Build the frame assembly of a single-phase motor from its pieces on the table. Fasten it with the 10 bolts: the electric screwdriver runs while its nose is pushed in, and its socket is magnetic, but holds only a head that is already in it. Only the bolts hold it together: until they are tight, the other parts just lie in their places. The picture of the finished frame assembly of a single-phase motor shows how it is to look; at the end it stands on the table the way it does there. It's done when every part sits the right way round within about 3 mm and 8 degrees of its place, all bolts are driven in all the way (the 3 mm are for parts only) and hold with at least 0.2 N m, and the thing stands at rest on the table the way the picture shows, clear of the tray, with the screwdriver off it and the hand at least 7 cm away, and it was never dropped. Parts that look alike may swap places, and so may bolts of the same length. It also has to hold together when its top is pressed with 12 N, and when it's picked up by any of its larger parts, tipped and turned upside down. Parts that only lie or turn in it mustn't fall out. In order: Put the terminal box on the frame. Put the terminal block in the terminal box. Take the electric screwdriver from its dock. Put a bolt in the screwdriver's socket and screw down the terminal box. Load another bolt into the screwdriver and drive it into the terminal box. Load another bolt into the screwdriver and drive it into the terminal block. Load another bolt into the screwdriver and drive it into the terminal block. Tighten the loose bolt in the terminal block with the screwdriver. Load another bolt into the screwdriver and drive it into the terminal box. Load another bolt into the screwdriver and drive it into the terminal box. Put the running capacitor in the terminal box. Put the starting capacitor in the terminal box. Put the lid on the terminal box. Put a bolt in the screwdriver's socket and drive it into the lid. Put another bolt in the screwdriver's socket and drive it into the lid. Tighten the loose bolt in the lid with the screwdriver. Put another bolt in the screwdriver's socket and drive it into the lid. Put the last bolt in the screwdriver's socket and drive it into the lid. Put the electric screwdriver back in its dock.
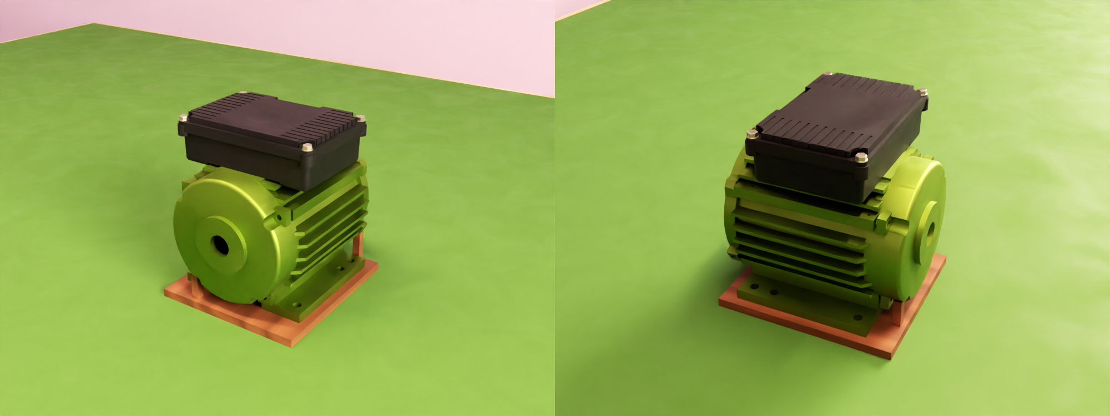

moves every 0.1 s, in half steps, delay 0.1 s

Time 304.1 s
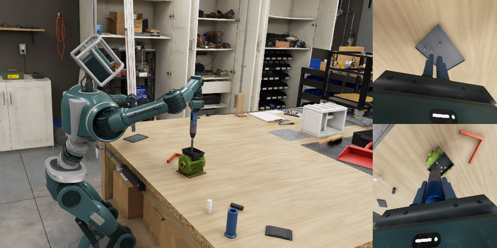C517 R516633697501600500485500599035e493590626 L423691825507600500495500600009e346637806

L492522510501486496500e500582473
L486526511500486498500e500570473
L490528508500490498500e501550477
L497532503
L500528500
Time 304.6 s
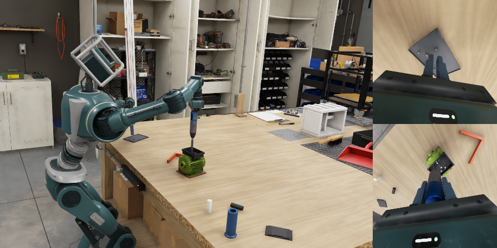C517 R516633697501600500485500599035e493590626 L421699827510600500486501599009e346653800

L502518500
hold
hold
L500500500
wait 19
R498500500 L498502500500498500500
R498502500 L498504500500494500500e503512495
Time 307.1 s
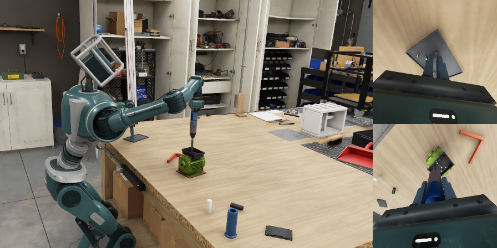C517 R516633697501600500485500599035e493590626 L421700827509600501486501599009e346654800

R498504500 L500506502500494500500
R498504500 L500508502500494500500e506518492
R498504500 L500508502
L500510498
L500508500
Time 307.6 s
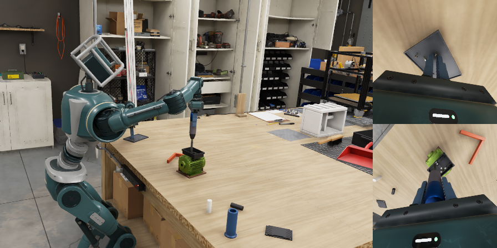C517 R516634697501600500485500599035e493591626 L421703827509600501482501598009e347657799

L500508500
L498506500
L500500500
hold
hold
hold
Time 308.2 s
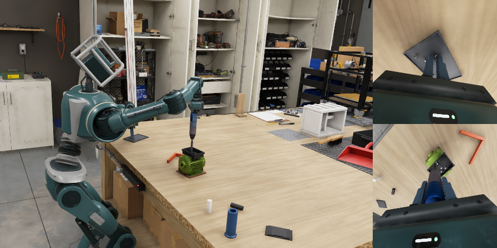C517 R516634697501600500485500599035e493591626 L421703827509600501482501598009e347657799

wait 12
L498500500500500500491
R500500500
R500504500
R500508500
R500510500
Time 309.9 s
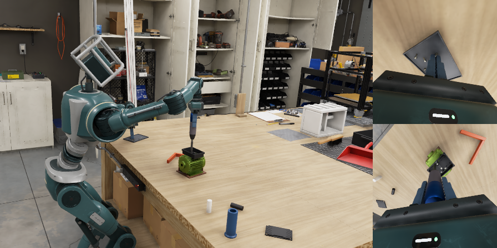C517 R516635697501600500485501599035e493591626 L421703827509600501482501598002e346657799

R500512500
R500510500
hold
hold
hold
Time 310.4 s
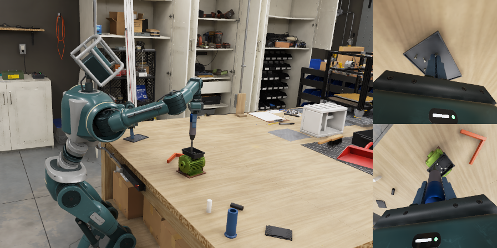C517 R516635697502600500485501599035e493591626 L421703827509600501482501598002e346657798

hold
hold
R502508500
hold
hold
